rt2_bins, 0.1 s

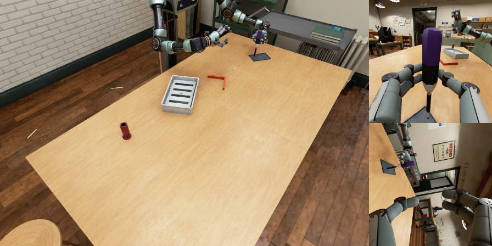R 583 -155 314, 35 94 4, 11 -8 99, 40, tips 0 -29 129, 12 28 131, -12 28 131. L 627 218 153, 25 -96 -7, -97 -25 -1, 24, tips 0 20 145, 12 -21 146, -12 -21 146. Base. Camera 1211 -1306 877, -45 52 -72, 76 65 -1

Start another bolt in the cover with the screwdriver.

0 128 128 128 128 128 128 173 128 128 128 128 128 128 128 128 128 128 128 128 128 128 128 235 128 128 128 128 128 128 128 128 128 128 128 128
